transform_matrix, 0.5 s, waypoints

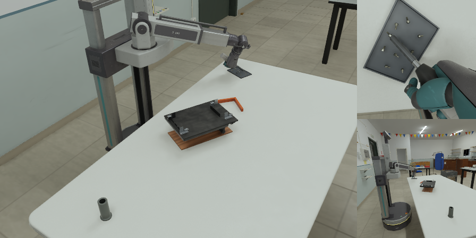R 399 428 59, -79 37 -48, 29 -46 -84, 0, tips 36 65 102, 19 31 73, 5 29 74, -8 26 70, -20 27 69. Base. Camera 1379 -1503 1103, -49 66 -57, 82 56 -4
matrix: 0.535 0.288 -0.795 0.399 0.804 -0.462 0.374 0.428 -0.260 -0.839 -0.478 0.059; gripper: 0.000; thumb: 0.036 0.065 0.102; index: 0.019 0.031 0.073; middle: 0.005 0.029 0.074; ring: -0.008 0.026 0.070; little: -0.020 0.027 0.069
base: 0.000 0.000 0.000

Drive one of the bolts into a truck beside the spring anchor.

matrix: 0.569 0.267 -0.778 0.399 0.779 -0.478 0.406 0.435 -0.263 -0.837 -0.480 0.058; thumb: 0.034 0.071 0.098; index: 0.020 0.029 0.058; middle: 0.005 0.029 0.072; ring: -0.008 0.029 0.052; little: -0.018 0.027 0.052
